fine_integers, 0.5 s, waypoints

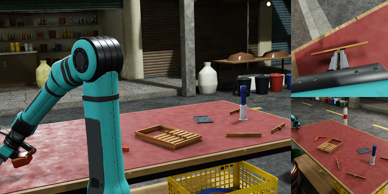R 573 254 37, 28 56 -78, 89 -45 0, 7. Base. Camera -815 353 532, 85 -50 -19, -51 -86 -5
57314,25393,3674,-22752,-14079,-8015,656,0,0,0

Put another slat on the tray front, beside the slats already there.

57303,6488,5741,-20063,-20965,-3156,0,-1,11,2
